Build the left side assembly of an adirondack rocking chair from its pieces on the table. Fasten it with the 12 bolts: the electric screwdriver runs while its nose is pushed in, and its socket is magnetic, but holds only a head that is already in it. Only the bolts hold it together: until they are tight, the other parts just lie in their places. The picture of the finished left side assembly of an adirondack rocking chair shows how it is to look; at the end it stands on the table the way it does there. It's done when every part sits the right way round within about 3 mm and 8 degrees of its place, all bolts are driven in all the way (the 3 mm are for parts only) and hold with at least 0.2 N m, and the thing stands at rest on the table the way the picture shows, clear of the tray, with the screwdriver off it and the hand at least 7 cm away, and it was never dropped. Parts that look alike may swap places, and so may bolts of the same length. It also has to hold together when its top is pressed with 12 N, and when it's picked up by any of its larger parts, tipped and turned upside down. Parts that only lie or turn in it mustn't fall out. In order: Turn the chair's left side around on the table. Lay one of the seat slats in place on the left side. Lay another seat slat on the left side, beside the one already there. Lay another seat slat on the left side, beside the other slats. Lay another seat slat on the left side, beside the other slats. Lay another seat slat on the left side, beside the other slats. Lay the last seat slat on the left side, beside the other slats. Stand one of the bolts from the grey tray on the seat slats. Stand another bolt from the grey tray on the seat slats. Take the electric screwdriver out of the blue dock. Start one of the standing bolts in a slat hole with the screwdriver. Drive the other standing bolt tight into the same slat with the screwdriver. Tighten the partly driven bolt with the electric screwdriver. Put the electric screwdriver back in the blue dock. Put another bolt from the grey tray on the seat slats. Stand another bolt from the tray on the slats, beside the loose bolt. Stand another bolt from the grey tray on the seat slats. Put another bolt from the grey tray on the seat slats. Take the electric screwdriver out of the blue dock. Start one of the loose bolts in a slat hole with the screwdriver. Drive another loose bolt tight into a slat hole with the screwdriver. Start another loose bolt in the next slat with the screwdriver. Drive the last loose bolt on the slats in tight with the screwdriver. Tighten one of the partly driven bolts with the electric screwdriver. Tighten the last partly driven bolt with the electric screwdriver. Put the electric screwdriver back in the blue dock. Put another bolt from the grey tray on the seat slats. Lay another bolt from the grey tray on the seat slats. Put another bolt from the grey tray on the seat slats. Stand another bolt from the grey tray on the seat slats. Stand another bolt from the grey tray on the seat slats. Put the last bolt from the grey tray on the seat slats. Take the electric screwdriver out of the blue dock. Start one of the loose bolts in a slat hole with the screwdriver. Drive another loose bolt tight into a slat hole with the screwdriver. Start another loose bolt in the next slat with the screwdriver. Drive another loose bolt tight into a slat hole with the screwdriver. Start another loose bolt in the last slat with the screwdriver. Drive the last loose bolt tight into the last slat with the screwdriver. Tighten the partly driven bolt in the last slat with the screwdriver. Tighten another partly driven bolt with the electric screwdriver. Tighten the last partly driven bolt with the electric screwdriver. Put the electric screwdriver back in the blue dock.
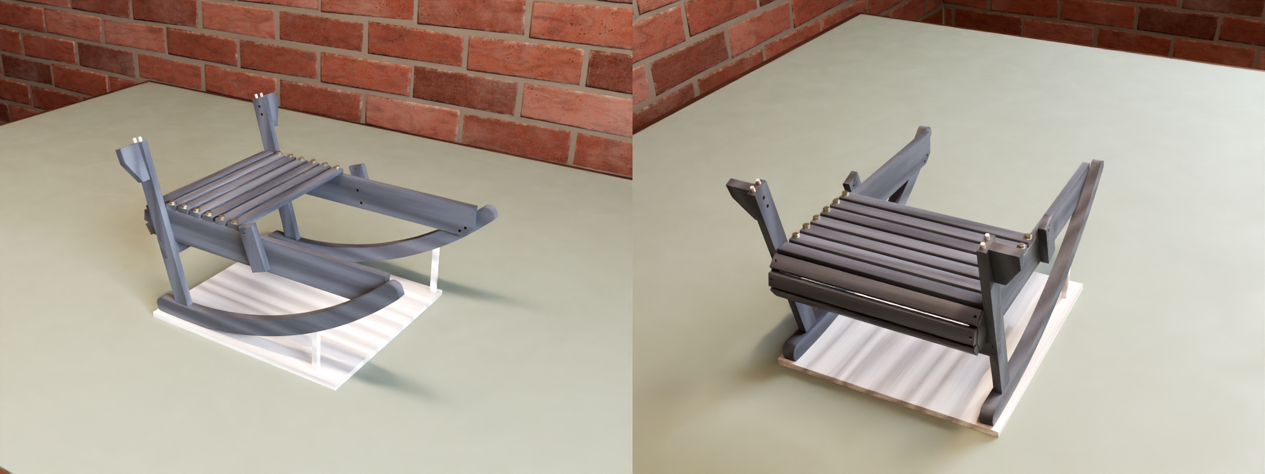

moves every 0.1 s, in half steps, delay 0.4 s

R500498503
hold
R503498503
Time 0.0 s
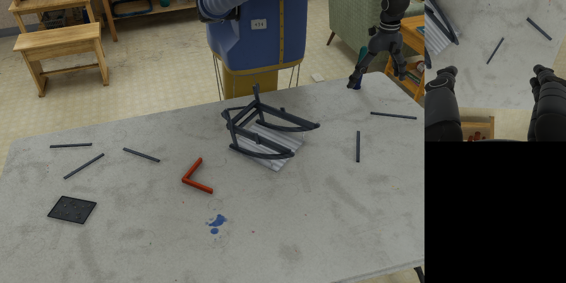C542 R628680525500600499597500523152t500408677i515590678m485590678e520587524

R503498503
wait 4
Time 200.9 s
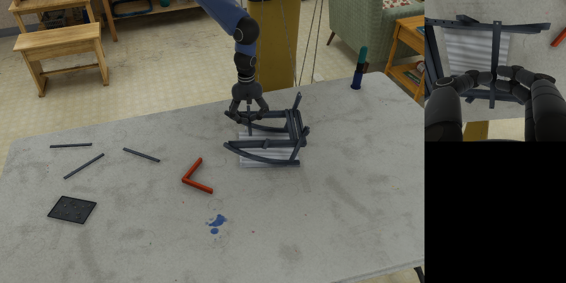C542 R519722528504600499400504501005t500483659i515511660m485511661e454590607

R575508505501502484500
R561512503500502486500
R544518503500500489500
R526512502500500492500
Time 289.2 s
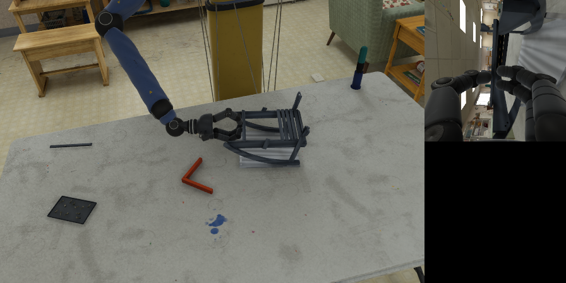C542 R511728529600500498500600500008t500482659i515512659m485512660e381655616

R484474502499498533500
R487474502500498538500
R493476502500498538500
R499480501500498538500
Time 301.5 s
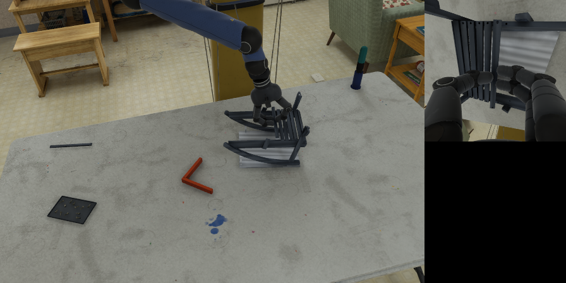C542 R544725528528596500404528502005t500484659i515512660m485512660e426607570

hold
hold
R500498503
hold
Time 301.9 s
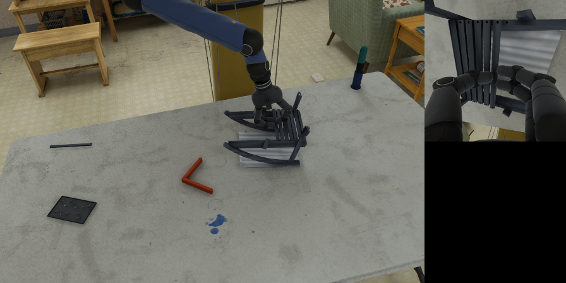C542 R544727528527596499404527503005t500484659i515512660m485512660e427608569

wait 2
Rt500503498i500497498m500498499
Rt500501500i500499500m500499500
Rt500498500i500502500m500502500
Rt500497500i500503500m500503500
Rt500497500
Rt500499500i500503500m500503500
hold
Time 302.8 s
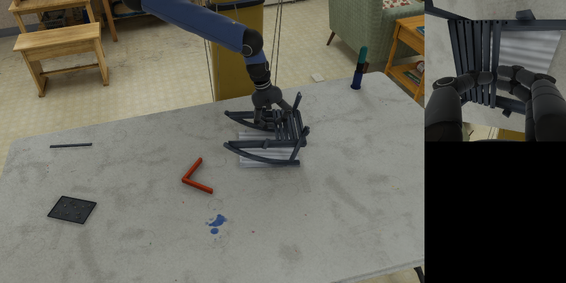C542 R544727527527596499404527503005t500484659i515512660m485512660e427608569

Rt500501499
hold
hold
hold
hold
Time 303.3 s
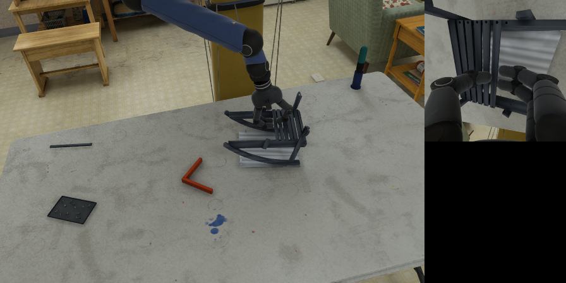C542 R544727527527596499404527503012t500482659i515516660m485516660e427608569

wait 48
R501494501
R500488503
R497482503
R487478505500502500500t500493500i500508500m500507500
R473476505500504500500
R455480504500508500500i500506500m500506500
R438488505501512501500
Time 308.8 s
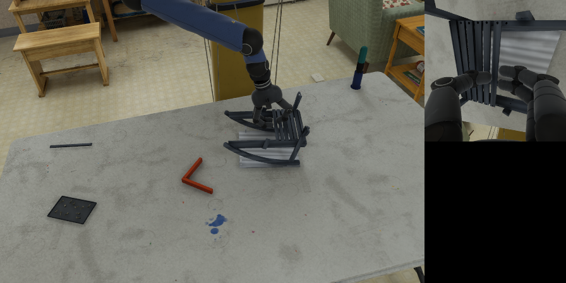C542 R544726528527596499404527503011t500482659i515516660m485516660e427608569

R424496508503516503500
R410504508502518504500
R400510507502520504500
R397512507502520504500e427498536
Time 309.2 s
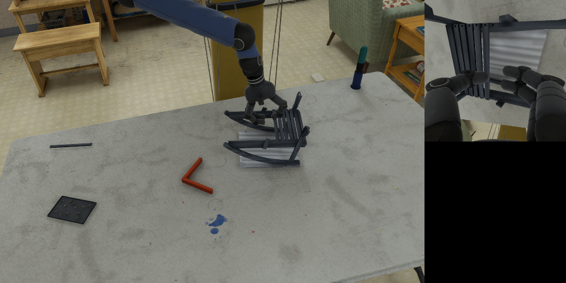C542 R536722528527596497404527508025t500476659i515523660m485523660e421606571

R397510507502520504500
R395510506502522504500
R398512508502522504500
R398510511502520504500
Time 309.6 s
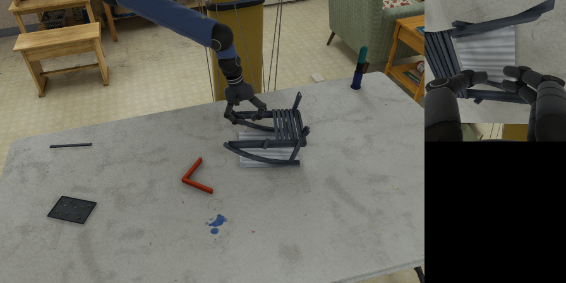C542 R516724529525597495406525522026t500475659i515523660m485523660e405606578

R397512510502520504500
R401510508502520504500e445494541
R400510507503522506500
R398510508502522504500
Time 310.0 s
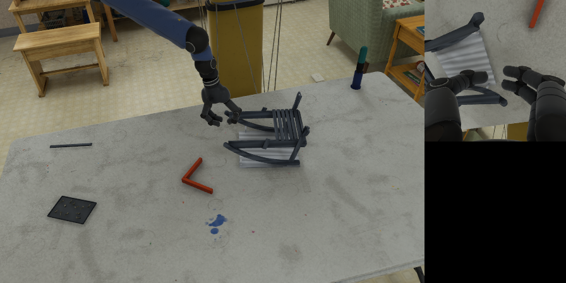C542 R492727531521597493410522537026t500475659i515523660m485523660e390605588

R396512511502522504500
R393510514500520506500
R393510514500520506500
R393510511502522504500e456492546
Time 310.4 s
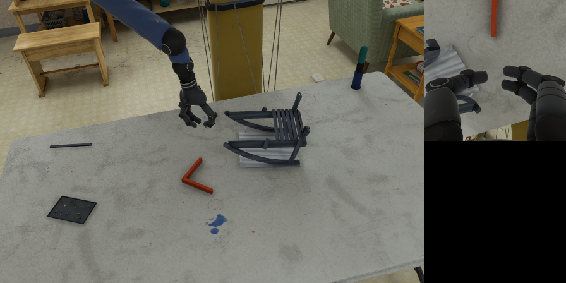C542 R472729532517598491415519549026t500475659i515523660m485523660e376604598

R395510506503522503500
R397510504503522503500
R400512507503520506500
R400510507503520506500
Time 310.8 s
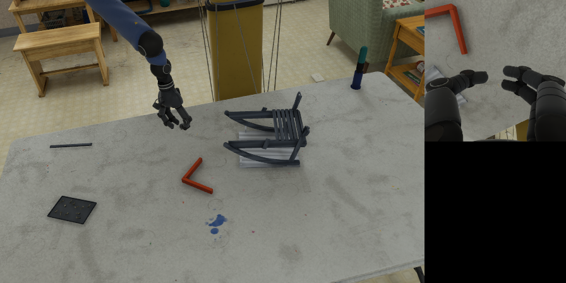C542 R446733536513599489425516564026t500475659i515523660m485523660e364604610

R398508506503520503500
R395508506503522503500e475494535
R397508507503522503500
R398508508503522503500
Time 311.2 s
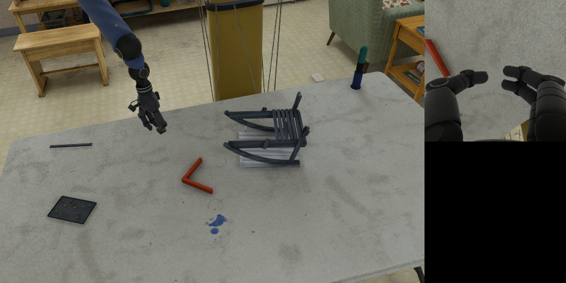C542 R423736537509599490436513576026t500475659i515523660m485523660e356602620

R397510510503520503500
R394508510503520503500
R396508511503522503500
R396510511503522503500
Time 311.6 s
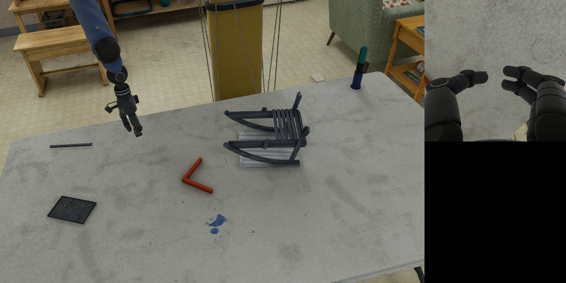C542 R400739538506599492449510585026t500475659i515523660m485523660e350601628

R398510511503520503500e495498509
R398508508503520503500
R400506507503522503500
R400508510503522503500
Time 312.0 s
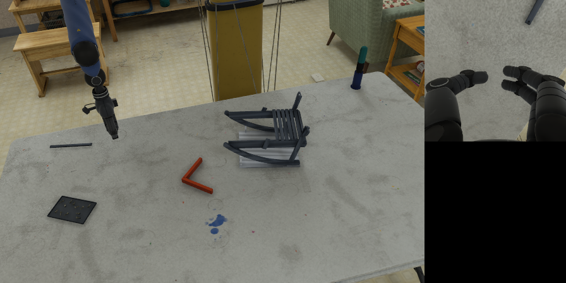C542 R376742541504600494463507593026t500475659i515523660m485523660e346601635

R401506508503520503500
R401508508503520503500
R411508507503518503500
R429506505502516504500
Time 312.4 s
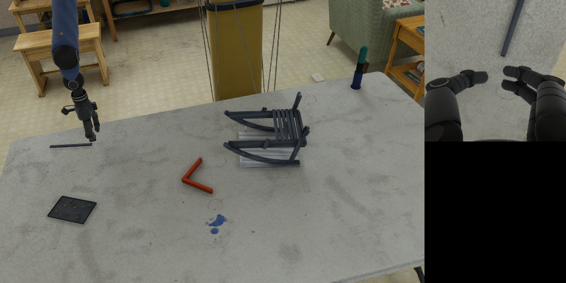C542 R353744543502600496479504598026t500475659i515523660m485523660e344600638

R449502504502512504500
R466500504500506503500
R480498503500504503500
R492496503
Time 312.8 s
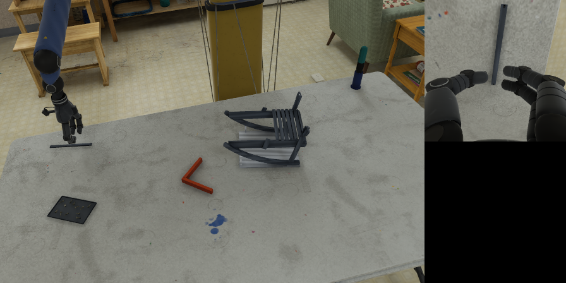C542 R333747544501600498493502600026t500475659i515523660m485523660e345602638

R500496503500500500500
hold
hold
hold
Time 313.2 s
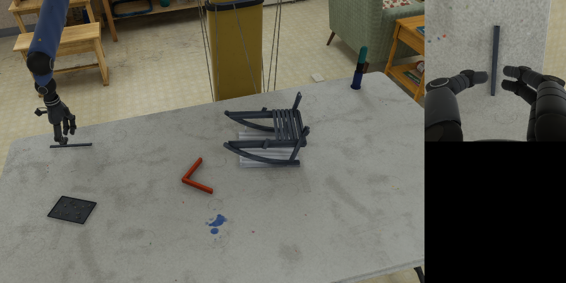C542 R326748545499600499498501600026t500475659i515523660m485523660e345603637

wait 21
R503500503
R503506503
R503516503
R503526503
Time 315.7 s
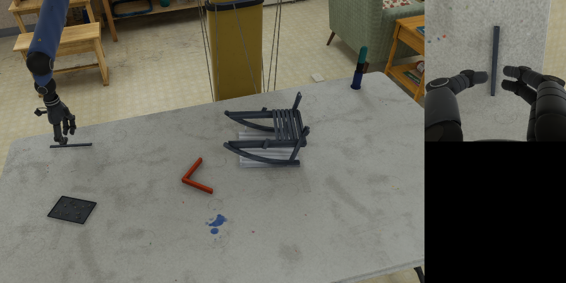C542 R326748545500600499498501600026t500475659i515523660m485523660e345603637

R503532503499500501500e516518474
R502530504
R503522503
R503514506
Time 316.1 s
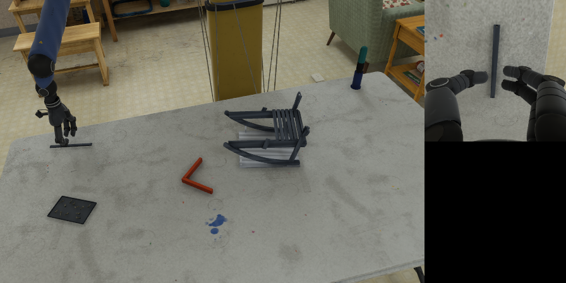C542 R326750545500600499498501600026t500475659i515523660m485523660e346604636

R503508506
R502502504
R501500501
Rt500503500i500498500m500498500
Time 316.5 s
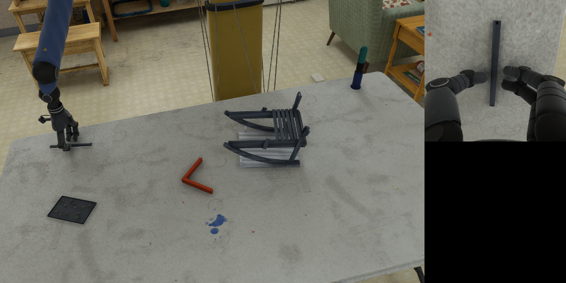C542 R326758545499600499498501600026t500475659i515523660m485523660e348607634

Rt500506500i500495500m500495500
Ri500495500
Rt500504500i500495500m500495500
Rt500503500i500495500m500495500
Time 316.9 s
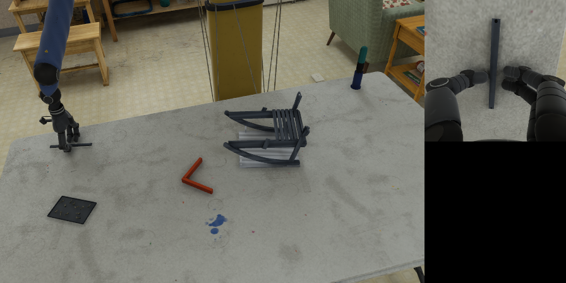C542 R326759545499600499498501600026t500475659i515523660m485523660e348608633

Ri500495500m500495500
Rt500503500i500495500m500495500
Rt500504500i500495500m500495500
Rt500504500i500495500m500495500
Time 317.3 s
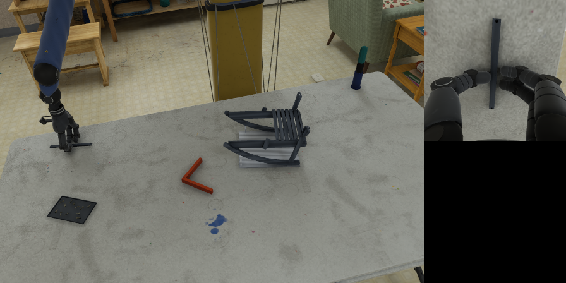C542 R326759545499600499498501600015t500481659i515518660m485519660e348608633

Rt500500499i500499499m500499499
Rt500501498i500498498m500498498
Rt500502498
Rt500503498i500498499m500498499
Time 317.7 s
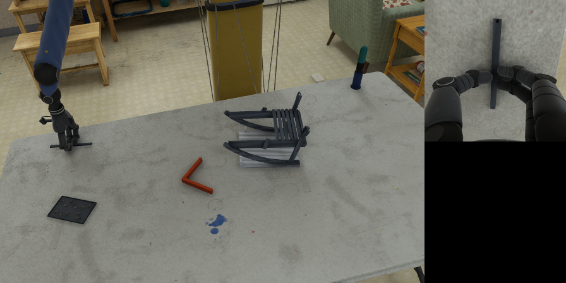C542 R326759545499600499498501600007t500484659i515513661m485513660e348608633

hold
Rt500504498i500497499m500497499
hold
Rt500505498
Ri500496499
Rm500496499
Ri500496498
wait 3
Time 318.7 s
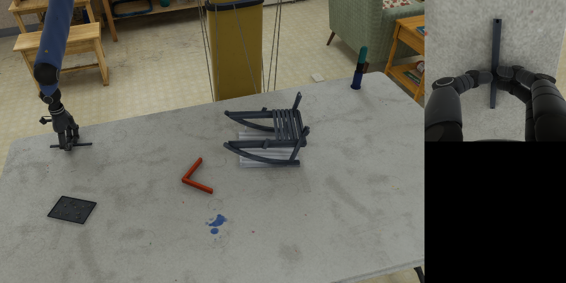C542 R326759545499600499498501600005t500484659i515512660m485512660e348608633

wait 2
R501496501
R501494501
R504488501500498500500
R509478503
R517464502497494500500
R528448502497490500500
R538434500496488499500
R549424497496484499500
R552418497496480499500
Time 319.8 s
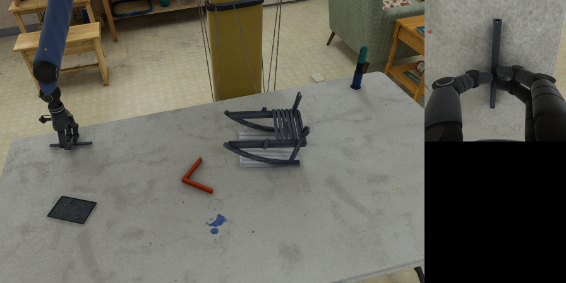C542 R327756545499600499496501600005t500484659i515512660m485512660e348607634

R559414498497478497500
R564414497496478496500
R566416497494478497500
R571424498494478497500
